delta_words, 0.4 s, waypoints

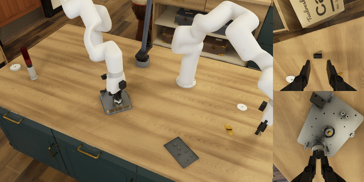R -100 877 920, 1 100 -1, 66 0 75, 11. L 629 903 743, -3 100 2, -66 0 -75, 42. Camera 1739, 0 68 74, 100 0 0

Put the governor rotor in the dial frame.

R down 6 close 11
